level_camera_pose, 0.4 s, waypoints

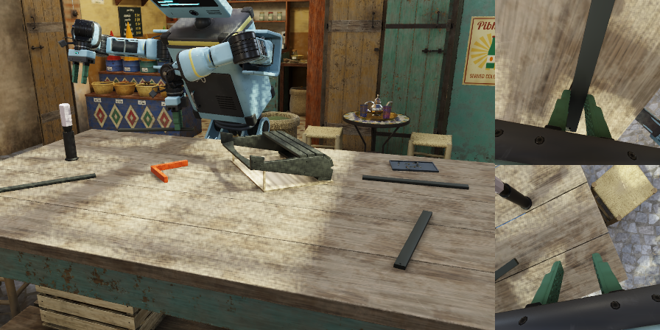R -691 243 1844, -14 96 -22, -86 0 52, 44. L -270 402 1687, 5 100 2, 16 -3 99, 22. Base. Camera 498, 0 32 95, 100 1 0
R327561711486596478414500552044 L432600672505600502516497599022 B500500500

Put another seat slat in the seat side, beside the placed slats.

L460590646510599504544492589000
